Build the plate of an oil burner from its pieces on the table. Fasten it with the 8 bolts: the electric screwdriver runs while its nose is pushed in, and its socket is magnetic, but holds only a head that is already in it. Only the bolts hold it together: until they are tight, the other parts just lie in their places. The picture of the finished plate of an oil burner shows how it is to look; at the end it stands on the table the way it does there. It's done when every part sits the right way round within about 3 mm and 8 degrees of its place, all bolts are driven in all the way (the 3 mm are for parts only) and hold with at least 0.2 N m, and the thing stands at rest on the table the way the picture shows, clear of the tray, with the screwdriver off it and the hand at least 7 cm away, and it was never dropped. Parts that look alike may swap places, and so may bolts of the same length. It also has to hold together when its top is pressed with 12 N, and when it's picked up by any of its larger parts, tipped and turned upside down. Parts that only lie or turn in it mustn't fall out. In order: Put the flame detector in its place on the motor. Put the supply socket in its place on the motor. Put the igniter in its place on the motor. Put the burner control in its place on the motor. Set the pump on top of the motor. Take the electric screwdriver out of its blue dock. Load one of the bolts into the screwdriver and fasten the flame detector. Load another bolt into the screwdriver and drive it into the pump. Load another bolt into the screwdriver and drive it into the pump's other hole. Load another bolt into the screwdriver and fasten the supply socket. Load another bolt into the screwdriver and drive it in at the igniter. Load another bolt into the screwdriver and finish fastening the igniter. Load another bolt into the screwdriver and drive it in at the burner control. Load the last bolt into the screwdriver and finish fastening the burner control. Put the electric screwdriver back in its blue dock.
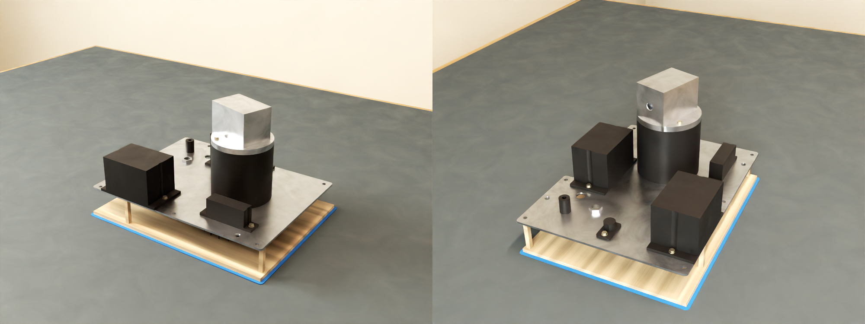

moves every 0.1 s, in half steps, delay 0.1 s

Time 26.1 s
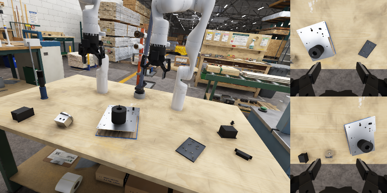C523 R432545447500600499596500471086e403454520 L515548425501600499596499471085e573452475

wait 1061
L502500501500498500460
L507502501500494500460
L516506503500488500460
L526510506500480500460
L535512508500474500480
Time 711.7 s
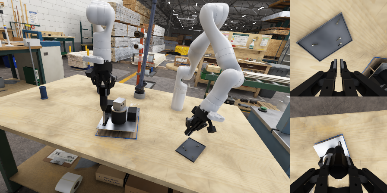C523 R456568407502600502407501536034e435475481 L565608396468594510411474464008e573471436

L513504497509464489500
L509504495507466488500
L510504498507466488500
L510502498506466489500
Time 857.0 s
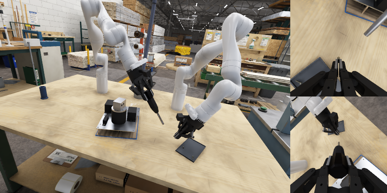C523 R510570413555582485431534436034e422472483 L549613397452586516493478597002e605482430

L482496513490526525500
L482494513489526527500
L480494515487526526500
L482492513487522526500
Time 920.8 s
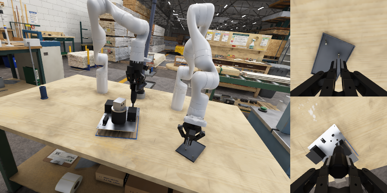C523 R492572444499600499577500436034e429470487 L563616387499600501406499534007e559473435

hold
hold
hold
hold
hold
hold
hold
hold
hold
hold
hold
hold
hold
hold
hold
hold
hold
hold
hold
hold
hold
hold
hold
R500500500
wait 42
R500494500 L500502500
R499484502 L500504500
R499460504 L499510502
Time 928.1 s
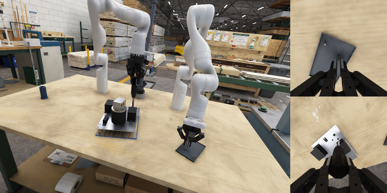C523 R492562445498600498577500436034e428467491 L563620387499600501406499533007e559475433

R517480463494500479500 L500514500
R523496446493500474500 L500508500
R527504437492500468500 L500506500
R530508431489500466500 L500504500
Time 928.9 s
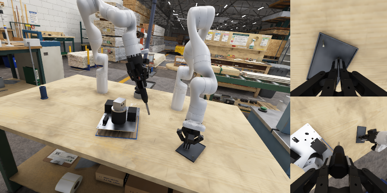C523 R503562422538591486570462439034e413473482 L563622387499600501406499533002e559476431

R525516450493500477500
R526518465494500482500
R523524475496500489500
R521520486498500493500
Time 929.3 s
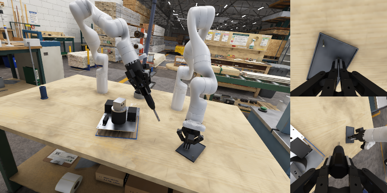C523 R508566412551584483563450441034e409479476 L563622387499600501406499533002e559476431

R513516493
R505506497
R503502500
hold
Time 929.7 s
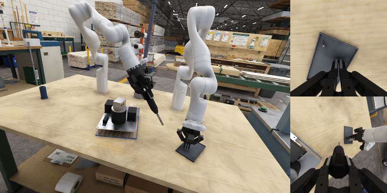C523 R511569411553583483562448441034e410481474 L563622387499600501406499533002e559476431

hold
R500498500500500497500
hold
hold
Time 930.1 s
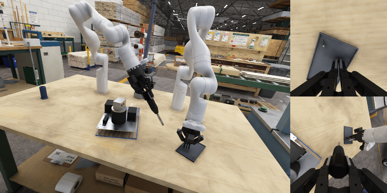C523 R511569411553583482562448441034e410481474 L563622387499600501406499533002e559476431

hold
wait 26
L500498500
L500486500
L497474500499504502500
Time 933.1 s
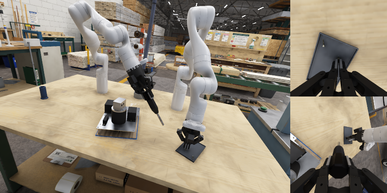C523 R511569411554583483562448441034e409481474 L563622388499600501406499533002e559476432

L494470501501512506500
L491480508504520511500
L488484508503528515500
L485490509502532520500
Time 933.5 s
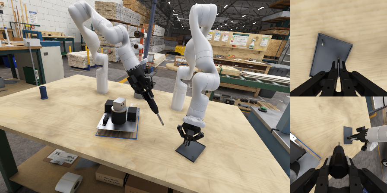C523 R511569411554583482562448441034e409481474 L561617389494600503410494544002e565473434

L486494511502534520500
L486496511502534520500
L483498512499534520500
L486498511498532522500
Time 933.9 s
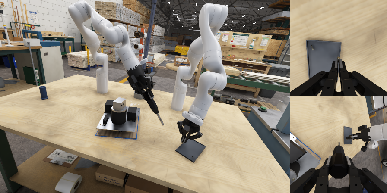C523 R511569411554583482562448441034e409481474 L558615391482598507426482565002e577473433

L486498511498532522500
L486498511498532522500
L483498512496532520500e548514492
L484498510494530521500
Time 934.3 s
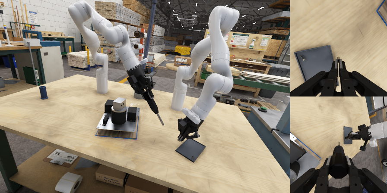C523 R511569411554583482562448441034e409481474 L554615394469595511448474581002e589475432

L484496510492530522500
L486496511494530523500
L486498511492530522500
L486498511490530522500
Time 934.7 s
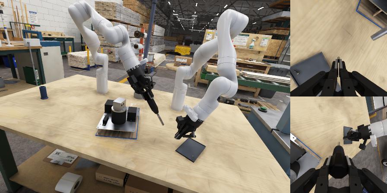C523 R511569411554583482562448441034e409481474 L551614396458589514472472592002e600479431

L486496511488530524500
L484496510488528524500
L484496510488528524500
L483496512488528524500
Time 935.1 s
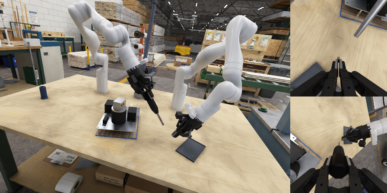C523 R511569411554583482562448441034e409481474 L547613398447583517498479598002e612485430

L486496511486526524500
L484494510486524524500
L484492510485522521500
L481488511488520518500
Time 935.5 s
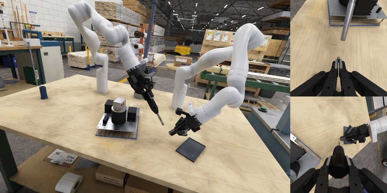C523 R511569411554583482562448441034e409481474 L543612401436574520520491598002e623493429

L481484511492514514500e514510501
L481480508495508509500
L485480506
L492486504
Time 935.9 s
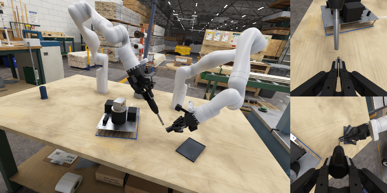C523 R511569411554583483562448441034e409481474 L539608403432570522530499596002e625493430

hold
hold
hold
hold
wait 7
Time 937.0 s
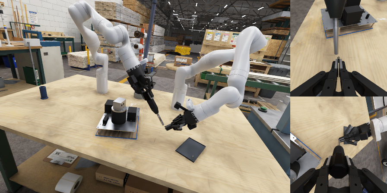C523 R511569411554583483562448441034e409481474 L539607403432570522529499596002e625493430

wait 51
R502498501
R503500503
R507504503
R507504503
R507502503 L500498500
R504500501
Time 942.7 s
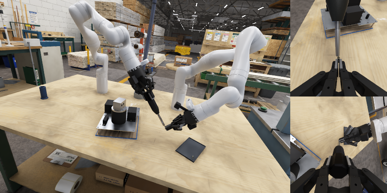C523 R512571412553583483562448441034e411481473 L539607403432570522529499596002e624493430

R504500501
hold
hold
R503500500
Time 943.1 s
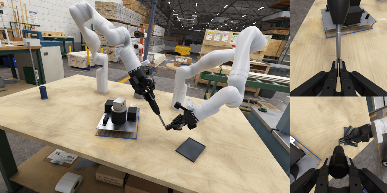C523 R513571412554583482562448441034e411481473 L539606403432570522529499596002e624493430

hold
R502500501
R500500503
R499500504
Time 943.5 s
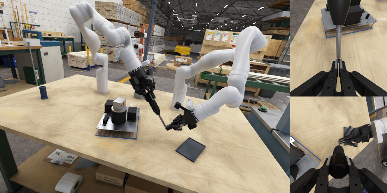C523 R513571412554583482561447441034e411481473 L539606403432570522529499596002e624493430

R497500500
R497500497
R499500494
R501498496
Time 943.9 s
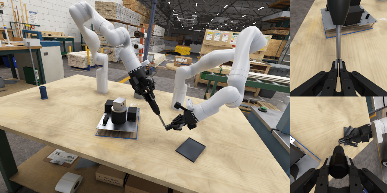C523 R513571411554582483562447441034e411482473 L539607403432570522529499596002e624493430

R503498497
R504498501
R503498503
R502500504
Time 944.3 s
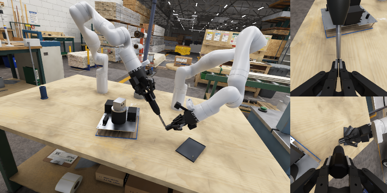C523 R513571411553583483562448441034e411482473 L539606403432570522529499596002e624493430

hold
R499502502
hold
R500500500503502500500
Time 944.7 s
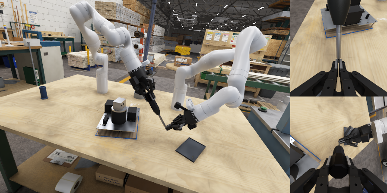C523 R513571412554582482561447441034e411481473 L539607403432570522529499596002e624493430

R501500498514520496500
R503500500525538492500
R503500500532546490500
R503500500532546490500
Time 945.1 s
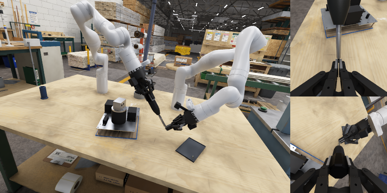C523 R513571411554583483543456421034e413480474 L539607403432570522529499596002e624493430

R502500501532546490500
R502500501532548490500
R502500501532548490500
R503500500532546490500
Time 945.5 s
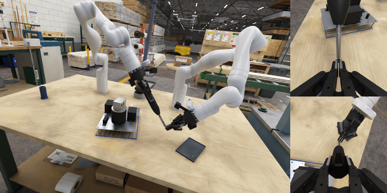C523 R513571411554583484508476403034e416478477 L539607403432570522529499596002e624493430

R503500500532546490500
R502498501530548491500
R502500501530548491500
R500498500532546490500
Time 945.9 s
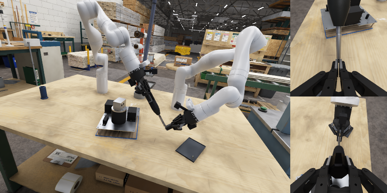C523 R513572411554583484472500404034e420476479 L539606403432570522530499596002e624493430

R498498499532546490500
R500498500529544490500
R503498500518526494500
R503500500507508498500
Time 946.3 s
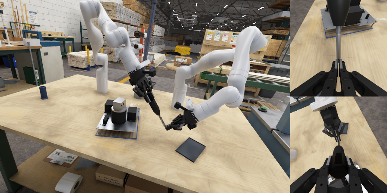C523 R513572411555582485446520418034e422475480 L539606403432570522530499596002e624493430

hold
hold
hold
R500498500
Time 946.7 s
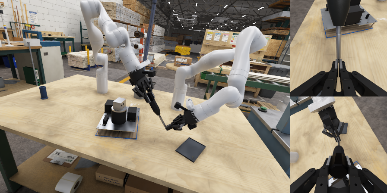C523 R513572411555582485446521419034e422475480 L539606403432570522530499596001e624493430

hold
hold
R502498501500500500500
hold
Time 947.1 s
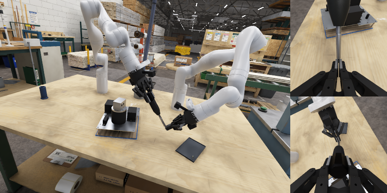C523 R513572411555582485446521419034e423474480 L539606403432570522530499596001e624493430

hold
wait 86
L500502500500500500514
L500502500500500500503
R497496500 L501498498
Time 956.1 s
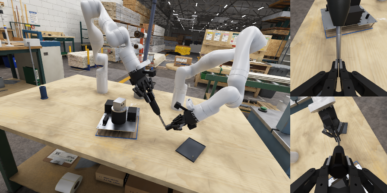C523 R513572411554583484446520419034e423474481 L539607403432570522530499595002e624493430

R490484502 L508490496
R478472505497498500500 L518484494498500499500
R469464519496494505500 L527480486497500495500
R457466534495488509500 L532482480496500489500
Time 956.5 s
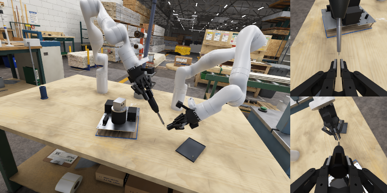C523 R509568413553583485447519417034e420471484 L542604402433571521530500596008e624490433

R444464550493480515500 L537492470495500481500
R437466559491476521500 L538500466494502472500
R436468567490472522500 L537506458491500467500
R433470567490470522500 L534510458489500466492
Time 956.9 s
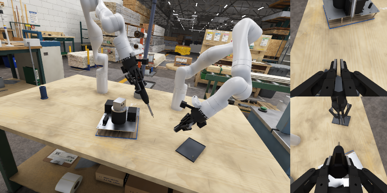C523 R496560426544589487461506408034e416463497 L550603394447583517529499596008e615482434

R433472567492470522500 L534514458489500466500
R436472567494470523500 L533514460489502466500
R434472565494468523500 L532514457489500466500
R434472565495468522500 L531512458488500464500
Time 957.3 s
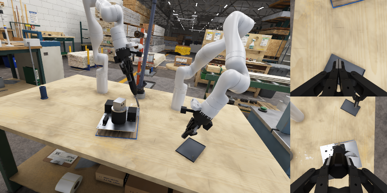C523 R482554440530595490483496402034e414456511 L558606385469595511529499596000e601478433

R435472568498468522500 L531512458489500466500
R435472568500468523500 L529512461490500468500
R436472567500468523500 L526516467491500472500
R437476562501468521500 L520516472492502475500
